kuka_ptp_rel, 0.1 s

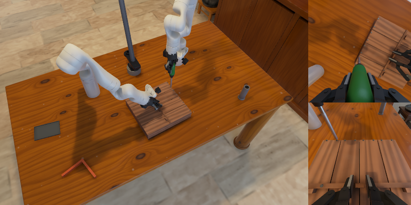R joints -9 46 -42 121 -48 13 120, 391 -9 850, -3 64 -77, 100 5 0, 28. L joints 5 8 -40 114 7 61 -78, 294 131 999, 1 2 -100, 50 -87 -1, 37. Camera 1078 -391 1966, -51 27 -82, 45 89 1

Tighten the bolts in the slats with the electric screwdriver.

L: PTP_REL {A1 -2.40, A2 1.33, A3 -2.22, A4 -0.94, A5 1.27, A6 0.22, A7 -0.32}
L: GRIP(0.0)
